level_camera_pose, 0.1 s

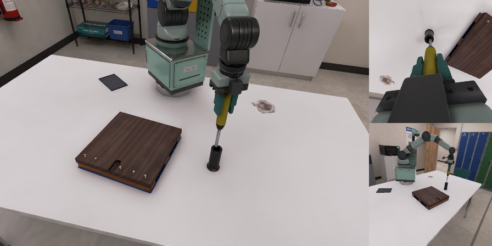R 140 414 562, 0 100 0, -95 0 -31, 30. Camera 684, 4 65 76, 100 -5 0
R535603391500600500405500469030

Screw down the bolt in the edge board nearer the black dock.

R528601388500600500405500469000
